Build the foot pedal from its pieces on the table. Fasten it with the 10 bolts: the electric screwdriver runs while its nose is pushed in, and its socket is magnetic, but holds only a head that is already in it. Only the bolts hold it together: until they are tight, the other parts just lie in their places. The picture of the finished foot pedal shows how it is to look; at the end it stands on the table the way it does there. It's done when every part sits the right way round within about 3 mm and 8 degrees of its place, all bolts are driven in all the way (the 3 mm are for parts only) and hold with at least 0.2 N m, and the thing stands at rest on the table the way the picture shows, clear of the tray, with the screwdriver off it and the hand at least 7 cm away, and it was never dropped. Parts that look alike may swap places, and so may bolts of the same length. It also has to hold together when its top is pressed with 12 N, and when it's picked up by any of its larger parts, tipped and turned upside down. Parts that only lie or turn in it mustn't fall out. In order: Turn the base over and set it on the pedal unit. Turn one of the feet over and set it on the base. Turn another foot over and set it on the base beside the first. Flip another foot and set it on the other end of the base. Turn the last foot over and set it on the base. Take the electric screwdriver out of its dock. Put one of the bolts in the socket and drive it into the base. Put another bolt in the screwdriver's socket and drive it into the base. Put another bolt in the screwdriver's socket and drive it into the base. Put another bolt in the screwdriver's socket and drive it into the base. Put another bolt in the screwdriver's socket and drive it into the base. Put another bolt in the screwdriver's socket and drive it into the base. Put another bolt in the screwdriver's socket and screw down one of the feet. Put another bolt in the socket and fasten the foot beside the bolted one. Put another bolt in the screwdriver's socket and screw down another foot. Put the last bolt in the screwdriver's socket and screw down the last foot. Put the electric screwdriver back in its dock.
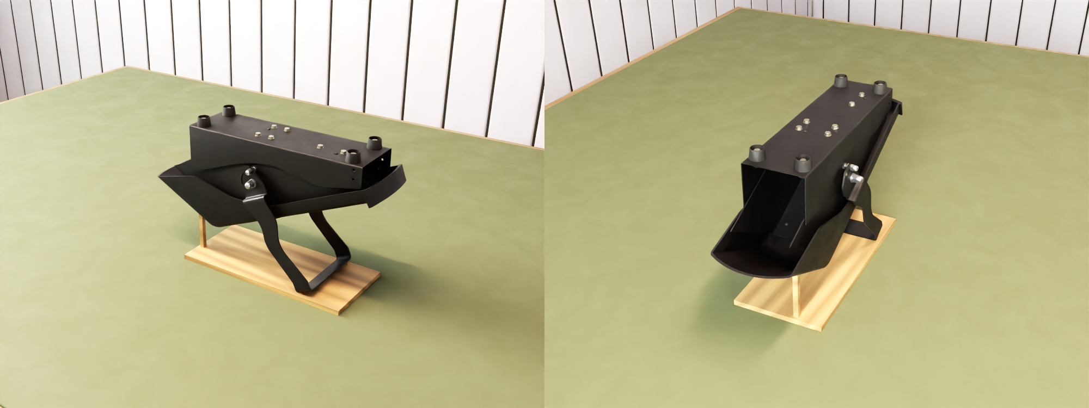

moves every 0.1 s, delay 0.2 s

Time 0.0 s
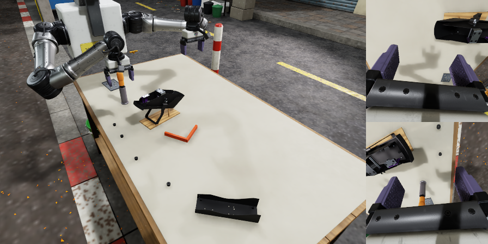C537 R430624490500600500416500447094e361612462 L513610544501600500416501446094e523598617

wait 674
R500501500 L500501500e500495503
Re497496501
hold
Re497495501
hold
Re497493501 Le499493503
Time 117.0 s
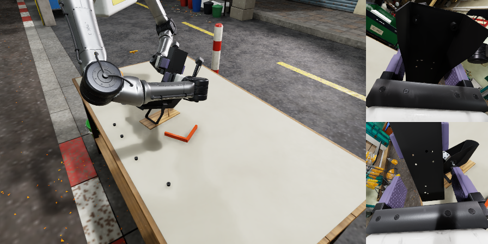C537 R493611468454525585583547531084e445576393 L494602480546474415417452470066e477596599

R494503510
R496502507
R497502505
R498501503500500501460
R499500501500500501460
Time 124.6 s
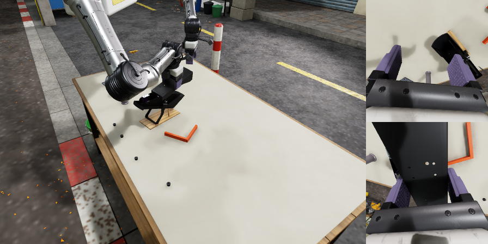C537 R488630497497597524577518439066e458582409 L512627558501600500479500402085e503549633

R496508509490505499500
R496508510490505499500
R496507509492504499500
R497507507495502499500
R496507504
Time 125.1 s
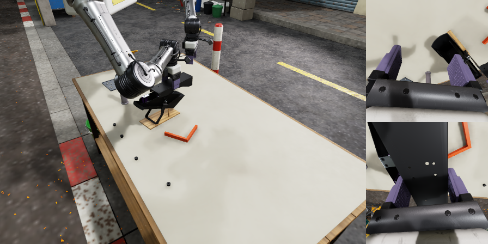C537 R486635503500600503570502429066e463588423 L513627558501600500479500402085e503549633

R497507503499500500500
R497505503499501500500
R498503503
R499502502
R500502501
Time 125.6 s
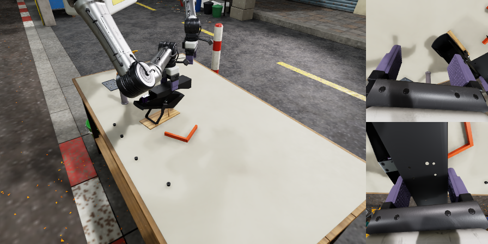C537 R484638504500600500569500428066e462589426 L513627558501600500479500402085e503549633

R500502501
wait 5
R500499500
hold
hold
hold
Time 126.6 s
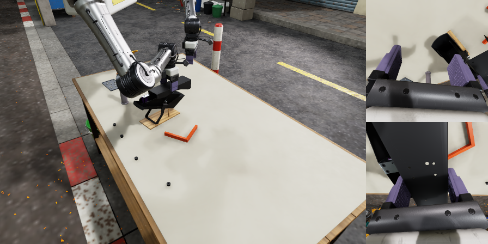C537 R484640505500600500569500428066e462590426 L513627558501600500479500402085e503549633

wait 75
R497500501
R494501503501500501500
R487503507502500502500
R481504511503500503500
R476505512504499504500
R475506512504499505500
R478507511504500504500
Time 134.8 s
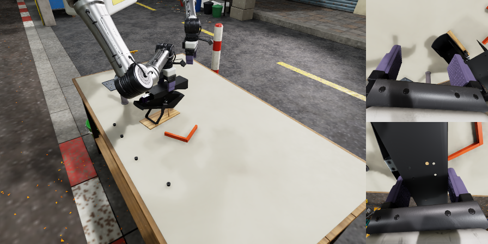C537 R479641508497600503569504428066e459592428 L513627558501600500479500402085e503549633

R481509511503500503500
R486509508502500503500
R491509506502500502500e498502503
R496506504
R499504503
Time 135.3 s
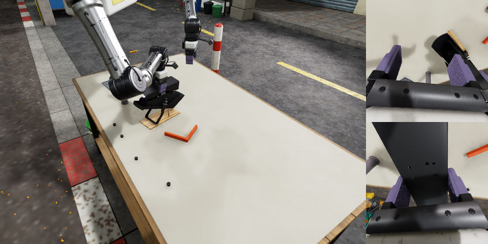C537 R468645514490599509569513429066e453595430 L512627558501600500479500402085e503549633

R499502502
hold
hold
hold
hold
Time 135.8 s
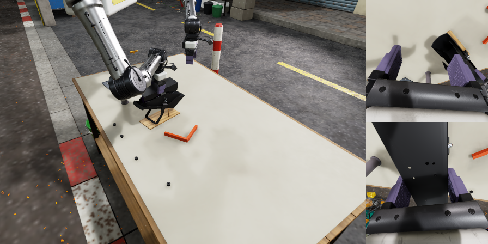C537 R466648515490599510569514429066e453596431 L513627558501600500479500402085e503549633

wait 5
R500500500
R500502500
R500504500
R499505500
R499505500
R500504500
R500502500
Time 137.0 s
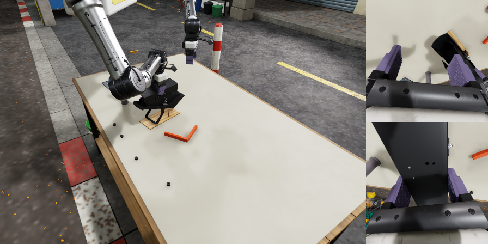C537 R466649515490599510569514429066e453596431 L513627558501600500479500402085e503549633

R499501501
R498501501
R499501502499500499500
R499501502498500498500
R499501502498499498500
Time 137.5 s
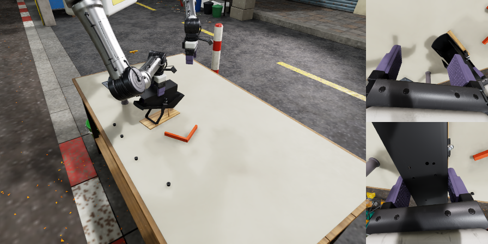C537 R466651515490599510569514429066e452596432 L513627558501600500479500402085e503549633

R499501501498499497500
R498501501497499497500
R498502501497500498500
R500503501498499498500
R500504500498499498500
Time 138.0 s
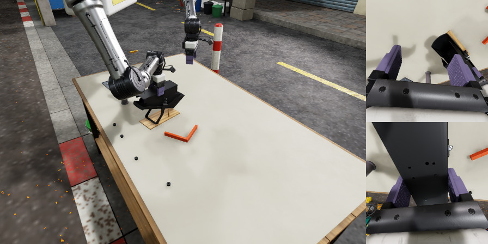C537 R466652516495600504569507428066e452597434 L513627558501600500479500402085e503549633

R500504500
R500505500499500498500
R501504500499500498500
R500503500499500499500
R501502500
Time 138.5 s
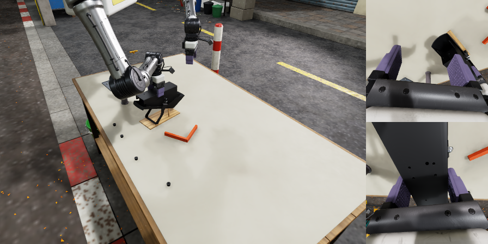C537 R465654516498600501570502428066e452598436 L513627558501600500479500402085e503549633

R500502500
R500502500
R500502500
hold
R500501500
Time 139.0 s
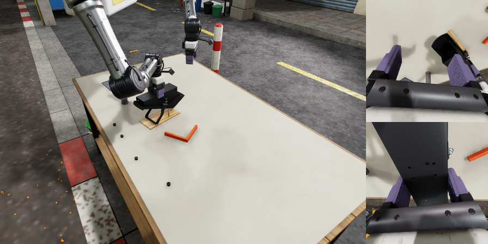C537 R465656516499600500570501428066e451598436 L513627558501600500479500402085e503549633

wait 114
R500501500499500500520
hold
hold
hold
hold
hold
